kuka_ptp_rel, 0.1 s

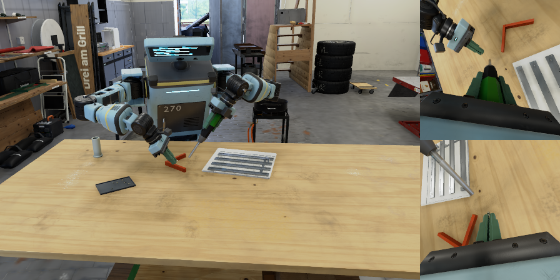R joints 117 44 -94 98 -74 56 -17, 548 -118 90, 5 56 -83, 90 -39 -21, 2. L joints 120 29 -74 86 110 -78 77, 558 42 229, -6 -57 -82, -37 78 -51, 33. Torso joints 347. Base. Camera 1881 -287 681, -91 23 -35, 25 97 -2

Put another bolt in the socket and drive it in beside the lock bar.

R: PTP_REL {A1 -1.66, A2 -1.18, A3 1.27, A4 -0.85, A5 0.21, A6 -1.12, A7 -6.68}
R: GRIP(0.0)
L: PTP_REL {A1 -0.01, A2 -0.03, A3 -0.01, A4 -0.07, A5 0.00, A6 -0.01, A7 -0.04}
L: GRIP(0.1)
